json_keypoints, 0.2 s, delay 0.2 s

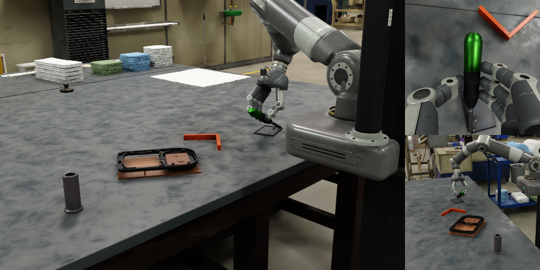R 572 -254 85, -2 49 -87, 100 6 1, 24, tips 0 -26 175, 30 21 178, 0 22 178, -30 22 178. Base. Camera -533 1065 542, 70 -64 -30, -68 -73 -1
{"arm": {"points": [574.8, -312.9, 189.1, 550.0, -255.3, 84.5, 594.0, -252.6, 84.8], "thumb": [0.0, -25.9, 175.4], "index": [30.3, 21.2, 178.0], "middle": [0.0, 21.5, 177.8], "ring": [-30.3, 21.9, 177.7]}, "base": [0.0, 0.0, 0.000]}

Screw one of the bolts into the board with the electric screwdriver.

{"arm": {"points": [553.8, -314.6, 188.0, 554.7, -255.5, 82.6, 583.7, -256.0, 86.6], "thumb": [0.0, -3.8, 167.2], "index": [30.3, 9.4, 173.8], "middle": [0.0, 9.5, 173.7], "ring": [-30.3, 9.2, 173.5]}, "base": [0.1, 0.0, 0.000]}
